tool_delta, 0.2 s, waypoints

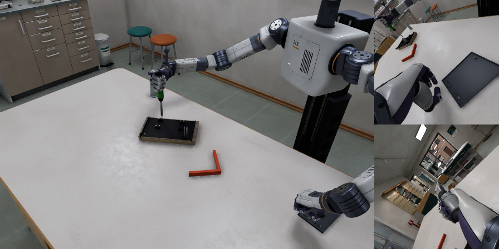R -94 584 1107, 46 -5 -89, -89 -3 -46, 0, tips 54 100 78, 22 34 62, 5 29 64, -11 31 69, -28 42 75. L 403 810 600, 0 100 0, 46 0 -89, 0, tips 18 -36 106, 18 -58 108, 6 -44 74, -10 -40 66, -22 -39 60. Base. Camera 856, 0 59 81, 100 0 0

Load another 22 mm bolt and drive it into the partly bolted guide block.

R499500500500500500500t500500500i500501499m500504495r500502497l500501499 L500500500500500500499t500500500i500500500m500500500r500500499l500500500
